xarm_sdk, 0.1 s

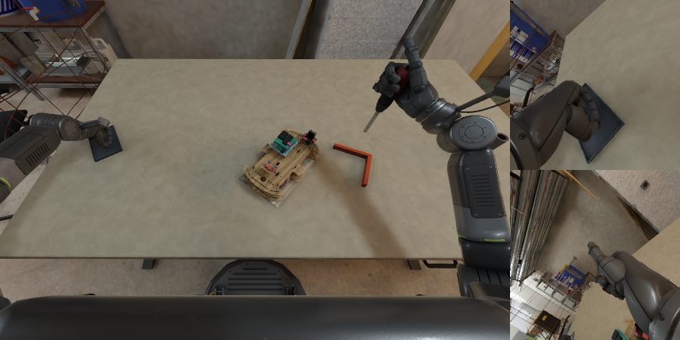R 514 -266 325, 26 96 9, 96 -27 10, 0, tips 66 94 79, 22 34 72, 5 28 62, -11 28 63, -30 56 80. L 572 543 6, 0 0 -100, -97 -26 0, 0, tips 18 -41 106, 19 -54 107, 7 -44 68, -10 -41 60, -22 -41 55. Base. Head 0 55. Camera 90 1 591, 53 0 -85, 0 -100 0
right.set_servo_cartesian([513.7, -266.0, 325.2, 49.5, -82.3, -155.0])
right.set_gripper_position(0)
right.move_thumb(66.3, 94.2, 79.2)
right.move_index(21.5, 33.7, 71.9)
right.move_middle(5.1, 28.4, 62.2)
right.move_ring(-11.2, 27.7, 62.9)
right.move_little(-30.5, 56.0, 80.3)
left.set_servo_cartesian([571.7, 543.0, 5.7, -179.9, 0.0, -75.2])
left.set_gripper_position(0)
left.move_thumb(17.9, -40.7, 105.5)
left.move_index(18.9, -53.9, 107.1)
left.move_middle(6.7, -43.6, 67.9)
left.move_ring(-9.9, -41.4, 60.3)
left.move_little(-21.6, -40.6, 54.9)
base.move(0.0, 0.0, 0.0)
head.move(0.1, 54.9)

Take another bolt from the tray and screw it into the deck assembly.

right.set_servo_cartesian([513.7, -266.0, 325.5, 51.2, -82.5, -156.8])
right.move_thumb(64.1, 95.3, 79.5)
right.move_index(21.7, 34.0, 69.8)
right.move_middle(5.2, 29.9, 60.2)
right.move_ring(-11.4, 29.8, 59.9)
right.move_little(-30.5, 56.8, 80.9)
left.set_servo_cartesian([571.3, 543.3, 8.3, -179.9, 0.0, -75.2])
left.move_thumb(17.9, -41.7, 105.2)
left.move_index(19.0, -52.7, 105.8)
left.move_middle(6.7, -43.6, 68.9)
left.move_ring(-10.0, -40.7, 60.6)
left.move_little(-21.5, -39.6, 55.7)
base.move(0.0, -0.2, 0.0)
